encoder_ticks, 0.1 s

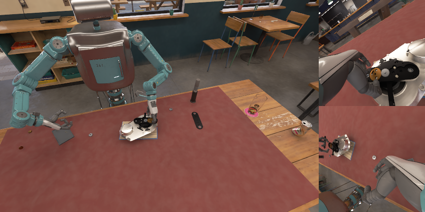R joints 43 55 -41 78 111 -92 43, 399 -271 157, -65 74 -17, 46 20 -87, 32, tips 15 14 109, 15 80 110, 6 43 74. L joints 26 38 -35 113 20 -73 57, 497 211 81, 3 -19 -98, -98 -18 0, 33, tips 16 -14 109, 15 -80 110, 6 -43 74. Torso joints 313. Base. Camera 1122 76 850, -67 21 -71, 29 96 1
2535,2670,1585,2935,3306,1001,2537,32,15,14,109,15,80,110,6,43,74,2348,2483,1647,3330,2270,1218,2700,33,16,-14,109,15,-80,110,6,-43,74,313,0,0,2048

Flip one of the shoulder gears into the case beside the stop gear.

2539,2659,1580,2937,3287,1011,2527,31,15,15,108,15,79,108,6,44,74,2348,2491,1654,3335,2280,1217,2696,33,16,-14,108,15,-81,110,6,-43,74,313,0,0,2048
